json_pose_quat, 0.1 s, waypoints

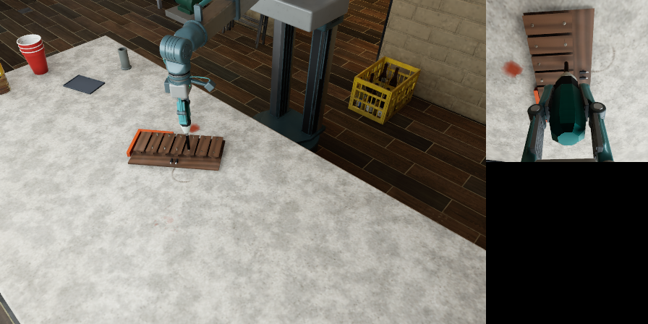R 848 259 169, 1 2 -100, 80 60 2, 33. Base. Camera 1465 1122 936, -52 -51 -68, -70 72 0
{"arm": {"position": [0.848, 0.259, 0.169], "rotation": [0.001, 0.447, 0.894, 0.009], "gripper": 0.033}, "base": [0.000, 0.000, 0.000]}

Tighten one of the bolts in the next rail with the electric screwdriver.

{"arm": {"position": [0.848, 0.259, 0.171], "rotation": [0.003, 0.447, 0.894, 0.007], "gripper": 0.015}, "base": [0.000, -0.001, 0.000]}
